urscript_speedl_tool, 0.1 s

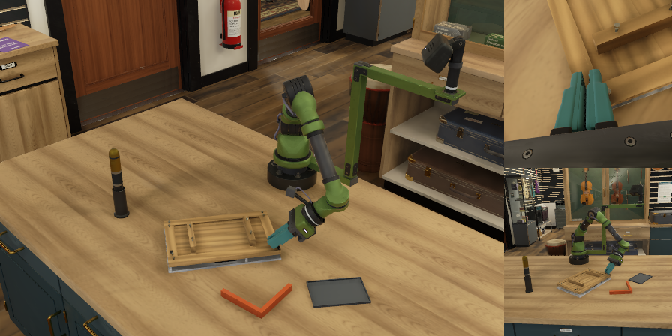R 62 995 1321, -76 65 1, 3 2 100, 6. Camera 1051, 0 50 87, 100 0 0

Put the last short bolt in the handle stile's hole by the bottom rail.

speedl(in_tool([0.004, 0.001, 0.009, 0.00, 0.00, 0.00]), a=5)
rq_move(255)
